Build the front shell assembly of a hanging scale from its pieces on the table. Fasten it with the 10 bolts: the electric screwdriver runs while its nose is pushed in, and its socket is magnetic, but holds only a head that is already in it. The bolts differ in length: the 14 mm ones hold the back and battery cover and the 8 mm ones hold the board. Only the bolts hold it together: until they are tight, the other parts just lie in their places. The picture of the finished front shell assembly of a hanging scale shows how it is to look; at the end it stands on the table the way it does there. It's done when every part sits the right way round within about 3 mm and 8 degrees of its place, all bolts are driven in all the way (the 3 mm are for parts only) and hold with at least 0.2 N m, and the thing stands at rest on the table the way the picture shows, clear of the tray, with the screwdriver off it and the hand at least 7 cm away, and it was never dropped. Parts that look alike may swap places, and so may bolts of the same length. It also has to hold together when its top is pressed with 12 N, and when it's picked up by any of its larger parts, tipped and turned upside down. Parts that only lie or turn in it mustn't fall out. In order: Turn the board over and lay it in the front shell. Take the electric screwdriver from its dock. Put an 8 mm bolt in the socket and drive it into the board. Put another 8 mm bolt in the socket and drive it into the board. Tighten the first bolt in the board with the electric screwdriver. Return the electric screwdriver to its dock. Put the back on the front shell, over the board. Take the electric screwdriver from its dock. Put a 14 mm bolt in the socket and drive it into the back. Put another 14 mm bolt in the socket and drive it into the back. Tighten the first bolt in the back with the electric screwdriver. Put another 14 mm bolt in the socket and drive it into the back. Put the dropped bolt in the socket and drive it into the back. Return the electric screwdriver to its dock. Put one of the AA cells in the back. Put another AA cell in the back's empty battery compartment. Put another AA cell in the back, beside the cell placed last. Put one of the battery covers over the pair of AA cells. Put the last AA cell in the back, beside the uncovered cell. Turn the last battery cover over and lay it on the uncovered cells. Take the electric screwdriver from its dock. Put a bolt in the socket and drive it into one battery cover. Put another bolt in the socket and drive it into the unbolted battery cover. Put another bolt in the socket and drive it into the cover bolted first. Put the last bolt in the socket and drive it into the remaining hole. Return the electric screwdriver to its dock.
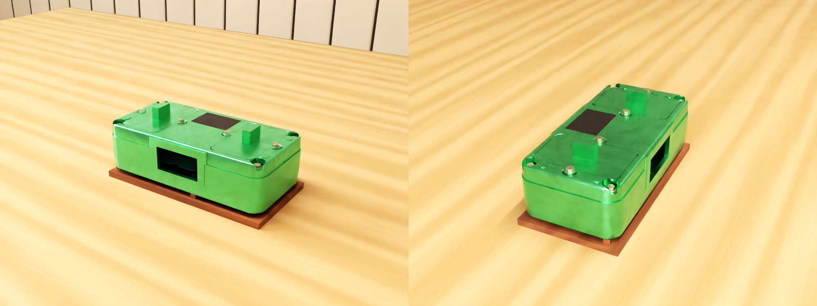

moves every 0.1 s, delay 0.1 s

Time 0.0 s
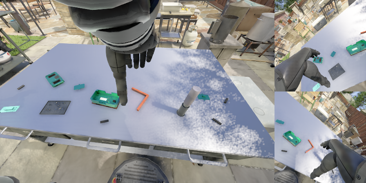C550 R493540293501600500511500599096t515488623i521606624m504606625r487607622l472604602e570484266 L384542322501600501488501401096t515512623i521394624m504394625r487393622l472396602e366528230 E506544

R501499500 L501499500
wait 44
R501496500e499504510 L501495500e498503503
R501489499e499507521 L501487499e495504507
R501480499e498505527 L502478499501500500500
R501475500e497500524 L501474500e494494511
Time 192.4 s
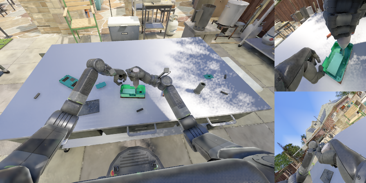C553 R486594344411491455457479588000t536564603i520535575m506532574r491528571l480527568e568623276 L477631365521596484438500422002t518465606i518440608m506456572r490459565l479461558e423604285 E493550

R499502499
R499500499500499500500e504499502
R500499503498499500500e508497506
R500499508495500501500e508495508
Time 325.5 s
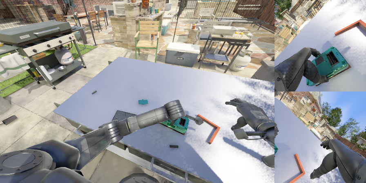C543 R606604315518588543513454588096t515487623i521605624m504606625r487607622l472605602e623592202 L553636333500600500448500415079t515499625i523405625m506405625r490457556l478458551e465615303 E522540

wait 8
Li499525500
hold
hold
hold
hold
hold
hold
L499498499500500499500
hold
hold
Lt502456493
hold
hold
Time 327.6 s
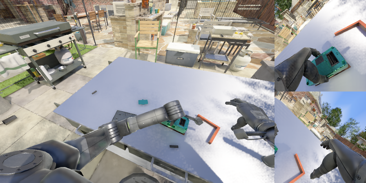C543 R606604315518588543513454588096t515487623i521605624m504606625r487607622l472605602e623592202 L553636333500600500448500415079t515499624i524405625m506405625r490457556l478458551e465615303 E522540

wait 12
Lt503455493
L499498500500499500500
hold
hold
L499499500
hold
hold
L499498500
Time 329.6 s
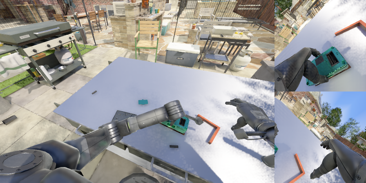C543 R606604315518588543513454588096t515487623i521605624m504606625r487607622l472605602e623592202 L553636333500600500449500414079t515499624i524405625m506405625r490457556l478458551e465615303 E522540

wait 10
L499499499t502468498i499518501m500516499
Lt500491501i500505501m500505500
Lt500501500i500499500m500499500
L499498500t500501500i500499500m500499500
Lt500501500i500498500m500498500
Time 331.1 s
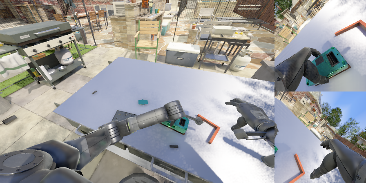C543 R606604315518588543513454588096t515487623i521605624m504606625r487607622l472605602e623592202 L553636333500600500449500414083t515502624i524404626m506404625r490457556l478458551e465615303 E522540

Lt500501500i500497500m500498500
Lt500507500i500495500m500494500r500501502l500501502
Lt500509499i500495500m500492500r500501505l500501504
Lt500506499i500496499m500495500r500503506l501502505
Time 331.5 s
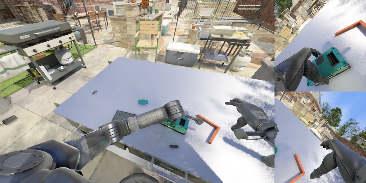C543 R606604316518588543513454588096t515487623i521605624m504606625r487607622l472605602e623592202 L553636334500600500449500414093t515507624i524399625m506399625r490458557l478459552e466615303 E522540

Lr500502506l501502505
Lr500501505l500501504
Li500499500l500500503
L499498500l500500502
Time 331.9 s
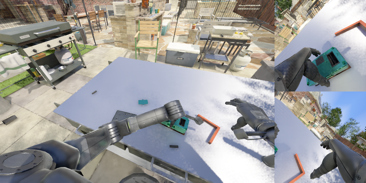C543 R606604316518588543513454588096t515487623i521605624m504606625r487607622l472605602e623592202 L553636334500600500449500414096t515511623i524396625m506396625r490460564l479461558e465615303 E522540

L499493500r500500501
L499487499
L499478499
L499474499
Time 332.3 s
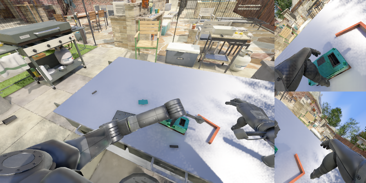C543 R606604316518588543513454588096t515487623i521605624m504606625r487607622l472605602e623592202 L553633333500600500449500414096t515511623i524396625m506396625r490460566l479461559e466615304 E522540

L499476500
L499484499
L499491499
L499496500
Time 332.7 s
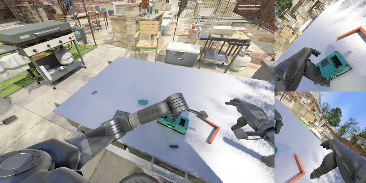C543 R606604316518588543513454588096t515487623i521605624m504606625r487607622l472605602e623592202 L553625333500600500449500414096t515511623i524396625m506396625r490460566l479461559e468612306 E522540

hold
hold
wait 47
L498499500501500500500e497497504
R499496499500499502500 L495498501
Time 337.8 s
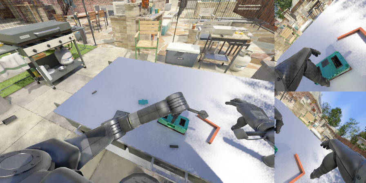C543 R606604316518588543513454588096t515487623i521605624m504606625r487607622l472605602e623592202 L553625334500600500449500414096t515511623i524396625m506396625r490460566l479461559e469612306 E522540

R500494498501499506500 L490496504502500499500e487495509
R501490496502498511500 L483495507503500498500e479494512
R500488493502497516500 L476492511505501498500
R501482491503495521500 L468490514506501498500
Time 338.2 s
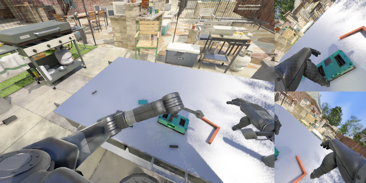C543 R606603315510589544515455588096t515487623i521605624m504606625r487607622l472605602e624590200 L549624335501600503449503414096t515511623i524396625m506396625r490460566l479461559e464610310 E522540

R502479490503494525500 L462489516506501497500
R502478489503494527500 L459488516507501497500
R501478490503494527500 L459488516507501497500
R502478490504494528500e502475482 L460487517508501497500
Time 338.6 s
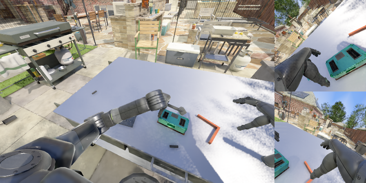C543 R606594311473584548524458587096t515487623i521605624m504606625r487607622l472605602e627578192 L534619343506599513448514416096t515511623i524396625m506396625r490460566l479461559e449610312 E522540

R502479491504494528500e498493486 L459488518508501497500e458499496
R502480490504494529500 L458488518508501497500
R501480490504494529500 L458489518507501498500
R501479490504494528500 L459486518507501497500
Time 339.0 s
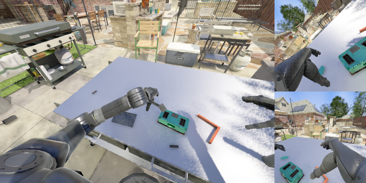C543 R606584307441564549533464587096t515487623i521605624m504606625r487607622l472605602e627573186 L518614350510597524447526419096t515511623i524396625m506396625r490460566l479461559e431609310 E522540

R500480490504493528500 L459486517507501497500
R500480491504493528500 L459487517508501497500
R500481491503493528500 L459487518508501497500
R499482492503494527500 L461487518507501497500
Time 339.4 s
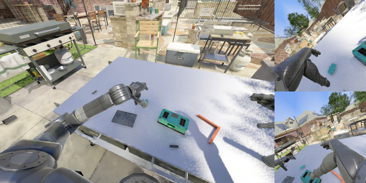C543 R606575303417533545537472588096t515487623i521605624m504606625r487607622l472605602e623587186 L502608358514593534447536423096t515511623i524396625m506396625r490460566l479461559e413605306 E522540

R499484492503494526500 L463488517507501497500e460477485
R499486493503495522500 L468491514506501498500
R499488495502496518500 L474493511505500498500
R499491497502497512500 L483495508503500499500
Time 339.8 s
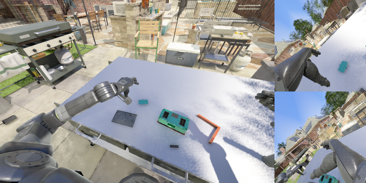C543 R607568299408502540539481590096t515487623i521605624m504606625r487607622l472605602e618597189 L489604364518589542447544428096t515511623i524396625m506396625r490460566l479461559e397596300 E522540

R499495498501498507500 L489497505502500499500
L495499503
R500499500500500501500
hold
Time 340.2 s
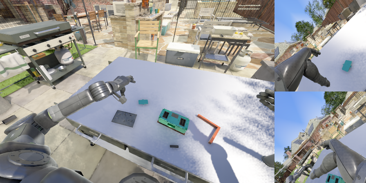C543 R606566298408493537538483591096t515487623i521605624m504606625r487607622l472605602e616600190 L485603366519588544448547429096t515511623i524396625m506396625r490460566l479461559e392593298 E522540

hold
L500499500
hold
B500499500
B500493500
B500482500
B499470500
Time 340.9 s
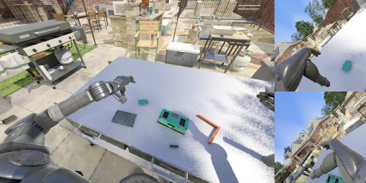C543 R607566298408493538538483591096t515487623i521605624m504606625r487607622l472605602e617600189 L485603366519588544448547429096t515511623i524396625m506396625r490460566l479461559e393593297 E522540

B499459500
B499450500
B499442500
B499438500
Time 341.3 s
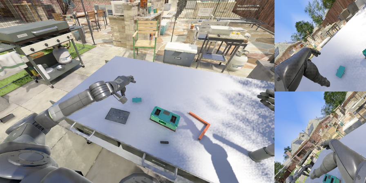C543 R607566298408493538538483591096t515487623i521605624m504606625r487607622l472605602e620600188 L486603366519588544448547429096t515511623i524396625m506396625r490460566l479461559e396593296 E522540

B499437500
B499439500
B499441500
B500447500
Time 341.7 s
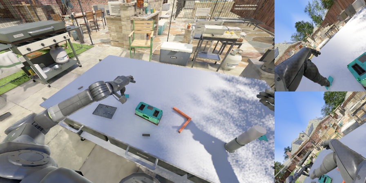C543 R606566298408493538538483591096t515487623i521605624m504606625r487607622l472605602e616600190 L485603366519588544448547429096t515511623i524396625m506396625r490460566l479461559e392593298 E522540

B500455500
B500465500
B499476500
B500488500
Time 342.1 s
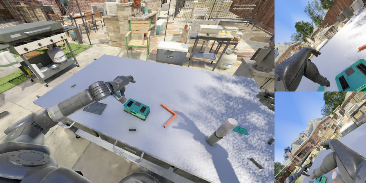C543 R606566299408492538538483591096t515487623i521605624m504606625r487607622l472605602e615600190 L484603366519588544448547429096t515511623i524396625m506396625r490460566l479461559e390593298 E522540

hold
hold
hold
hold
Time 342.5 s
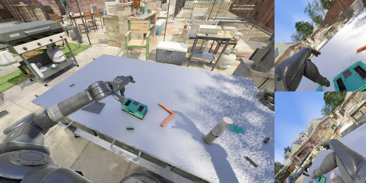C543 R606566299408493537538483591096t515487623i521605624m504606625r487607622l472605602e617600190 L484603366519588544448547429096t515511623i524396625m506396625r490460566l479461559e392593297 E522540

hold
hold
hold
hold
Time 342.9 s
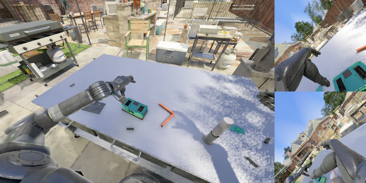C543 R607566298408493538538483591096t515487623i521605624m504606625r487607622l472605602e616600190 L485603366519588544448547429096t515511623i524396625m506396625r490460566l479461559e392593298 E522540

hold
hold
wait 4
R500500500
R500505500
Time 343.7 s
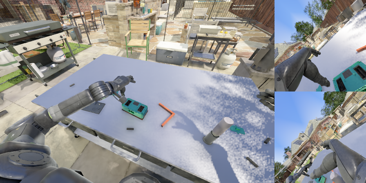C543 R607566298408493538538483591096t515487623i521605624m504606625r487607622l472605602e616600190 L485603366519588544448547429096t515511623i524396625m506396625r490460566l479461559e392593298 E522540

R500512500
R500525499
R499538499
R499549501
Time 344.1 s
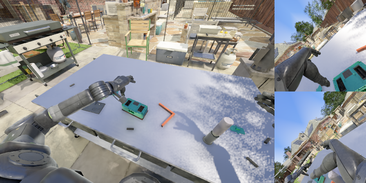C543 R607571298408493538538483591096t515487623i521605624m504606625r487607622l472605602e614603190 L485603366519588544448547429096t515511623i524396625m506396625r490460566l479461559e392593298 E522540

R500553502e482522504
R501551502
R501544501
R500531501500500500500
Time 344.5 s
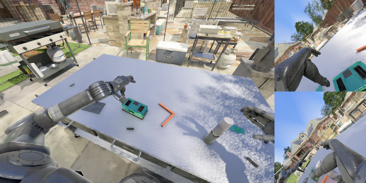C543 R607591299408492538538483591096t515487623i521605624m504606625r487607622l472605602e607612191 L485603366519588544448547429096t515511623i524396625m506396625r490460566l479461559e392593298 E522540

R499520500
R499509500
R500503500
hold
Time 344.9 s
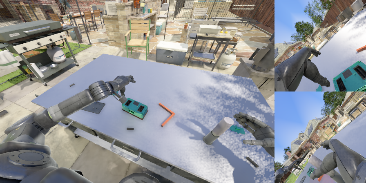C543 R607600299408492538538483591096t515487623i521605624m504606625r487607622l472605602e603615192 L485603366519588544448547429096t515511623i524396625m506396625r490460566l479461559e392593298 E522540

hold
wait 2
E496501
E478502
E448503
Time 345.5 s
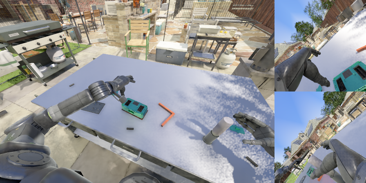C543 R606601300407492537538483591096t515487623i521605624m504606625r487607622l472605602e604615193 L484603366519588544448547428096t515511623i524396625m506396625r490460566l479461559e392593297 E522540

E413505
E383506
E364507
E362507
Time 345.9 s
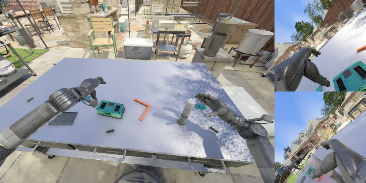C545 R582600327401492509510483598096t515487623i521605624m504606625r487607622l472605602e610615225 L445602356506588547471547417096t515511623i524396625m506396625r490460566l479461559e377592264 E505541

E375507
E401506
E438504
hold
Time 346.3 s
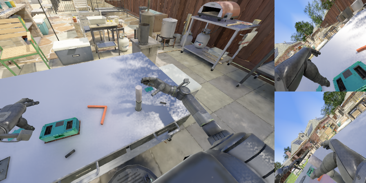C546 R514600357412492453454483587096t515487623i521605624m504606625r487607622l472605602e593614287 L384602306478588543522547414096t515511623i524396625m506396625r490460566l479461559e378592191 E471543

hold
hold
hold
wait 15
R496500498
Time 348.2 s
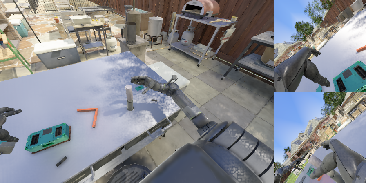C546 R505600358416492447449483584096t515487623i521605624m504606625r487607622l472605602e589614293 L379602298476588541527547416096t515511623i524396625m506396625r490460566l479461559e381592183 E468543

R490500494
R481500489e497503497
R473500484
R469500481
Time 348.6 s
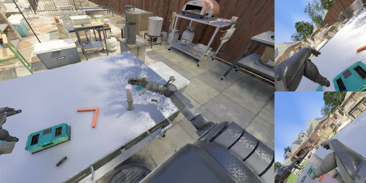C546 R500600355416492447449483584096t515487623i521605624m504606625r487607622l472605602e588615293 L379602298476588541527547416096t515511623i524396625m506396625r490460566l479461559e381592183 E468543

R467500479
R470499479
R474498482e496504497
R480499486
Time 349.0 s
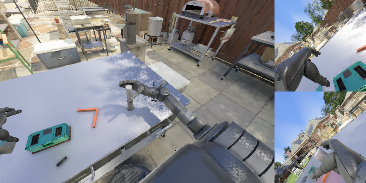C546 R487600347416492447448483584096t515487623i521605624m504606625r487607622l472605602e585618291 L379602298476588541528547416096t515511623i524396625m506396625r490460566l479461559e381592183 E468543

R485500490
R488500492
R490498494
R494498496
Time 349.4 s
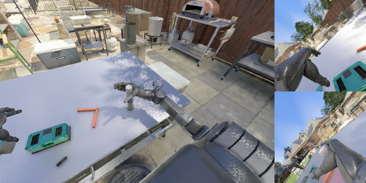C546 R481600343416492447449483584096t515487623i521605624m504606625r487607622l472605602e584620290 L379602298476588541527547416096t515511623i524396625m506396625r490460566l479461559e381592183 E468543

hold
hold
hold
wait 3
Rt503508502i500485504m500494500r500499500
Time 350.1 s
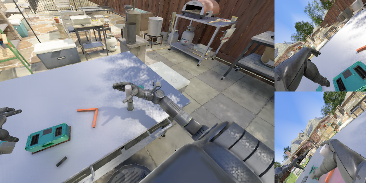C546 R480600343415493447449483584096t515487623i521605624m504606625r487607622l472605602e583620290 L379602298476588541527547416096t515511623i524396625m506396625r490460566l479461559e381592182 E468543

Rt509525504i500452495m501467495r500480501l501494503
Rt514558494i499435468m501439468r501442484l503464507
Rt513561484i499456442m501445446r503433453l506436487
Rt509546480i499487451m500473448r503458440l506442455
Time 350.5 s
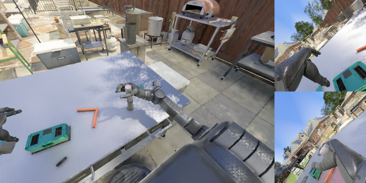C546 R480600343415493447449483584005t527529624i521544605m505554606r488562615l474580609e583620290 L379602298476588541527547416096t515511623i524396625m506396625r490460566l479461559e381592182 E468543

Rt506523484i500503475m501495472r501489459l501471450
Rt504513488i500505485m501499486r500501484l502498467
Rt501509492i500506485m500500486r500502484l502505480
Rt500508493i500507484m500501485r500503483l501508480
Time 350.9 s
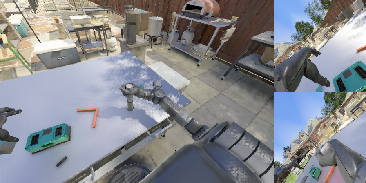C546 R480600343415494447449483584000t535560606i520538577m506539578r490534575l476533573e583619290 L379602298476588541527547416096t515511623i524396625m506396625r490460566l479461559e381592182 E468543

Ri500507482m500501484r500505482l502507479
Ri500508481m500502483r499506481l502508478
Rt499505496i500509481m500503481r499508480l502509477
Ri500510482m499504481r499510478l502509477
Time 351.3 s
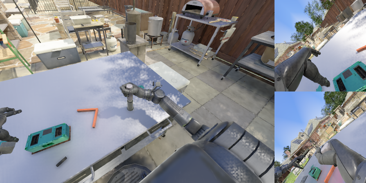C546 R480600343416494447448482584000t535562603i520537576m506538577r491533574l477532572e583619290 L379602298476588541527547416096t515511623i524396625m506396625r490460566l479461559e381592182 E468543

Rt499506496i500509481m499504480r499508480l502509476
Rm499504479r499508479
Rt499506497i500509480r499508478l501511477
Rt498507497i500509481m499504478l502511475
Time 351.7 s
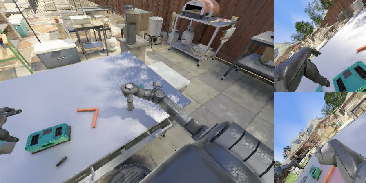C546 R480600343416494447448482584000t535563602i520537576m505538577r491532573l478531572e583620290 L379602298476588541527547416096t515511623i524396625m506396625r490460566l479461559e381592182 E468543

Rr499508477l503510476
Rt498508496i500509480m499504477l502509475
Ri499509480r499508477l502510475
Rt498509495m499504476r499508476l502510474
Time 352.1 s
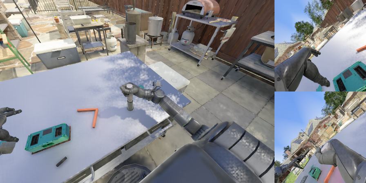C546 R480600343416494447448482584000t535563603i520537575m505537576r491531572l479530571e583620290 L379602298476588541527547416096t515511623i524396625m506396625r490460566l479461559e381592182 E468543

Ri499509479
Rt498510494m499504475
Rm499504476r498509476
Ri499509479l502511474
Rt497511493r498509475
Ri499509478
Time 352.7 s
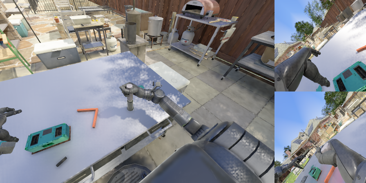C546 R480600343416494446448482584000t535563603i520536575m505537576r491530572l480529570e583620290 L379602298476588541527547416096t515511623i524396625m506396625r490460566l479461559e381592182 E468543

Rt497511492l502511473
Rt498512492r498509475l501510473
hold
Rt498512492i499508477l502511473
Rl501511474
hold
hold
Rm499505476
Rt497512492
hold
Rl500510474
hold
hold
Rl500510474
Rr499509475
Rl499512474
hold
hold
hold
hold
hold
hold
Rr498509475
Rt497511492
Rl499512474
hold
Rt497511493
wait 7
Rt498511493
hold
hold
hold
Rr499509475
hold
R499496496t498511493
R499491496
R498481497
